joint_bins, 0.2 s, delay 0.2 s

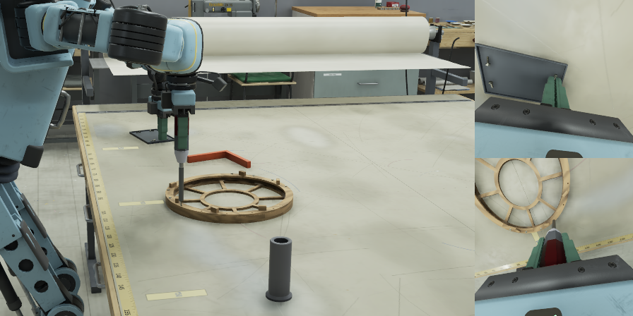R joints 116 66 -109 136 -97 79 -105, 337 -274 176, 0 0 -100, -8 -100 0, 32. L joints 102 65 -119 106 -105 56 62, 400 382 15, 0 0 -100, 26 -96 0, 2. Torso joints 459. Base. Camera 29 -1913 620, 25 93 -28, 97 -25 2

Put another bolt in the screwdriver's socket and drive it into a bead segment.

127 128 128 128 127 128 129 0 128 128 128 128 128 128 128 1 128 128 128 128
